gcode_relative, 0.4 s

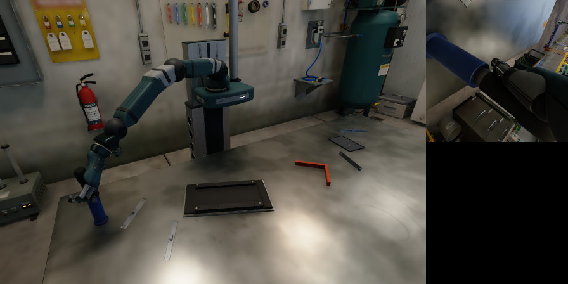R 495 -733 149, -15 -87 -47, 95 -1 -30, 0, tips 64 96 80, 23 81 105, 5 83 111. Base. Camera 1212 -543 600, -81 35 -47, 42 91 -5

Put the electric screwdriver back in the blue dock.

G91 G1 X12.7 Y14.2 Z0.3 A0.1 B0.5 C1.7 S0.0
M100 (thumb) 1.2 0.1 -0.2
